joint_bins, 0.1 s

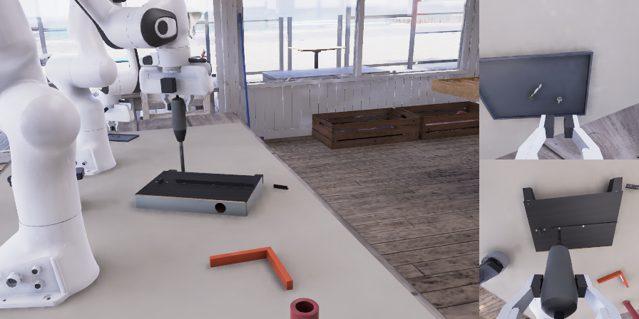R joints 27 -14 24 144 8 47 -13, 340 -13 263, 1 3 -100, 85 -53 0, 38. L joints -56 20 -20 150 32 12 -49, 108 771 40, 0 1 -100, -84 54 1, 12. Camera 260 -1189 486, 19 93 -31, 98 -21 -4

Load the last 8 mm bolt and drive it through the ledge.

128 128 128 128 128 128 128 0 125 129 130 127 126 128 121 43
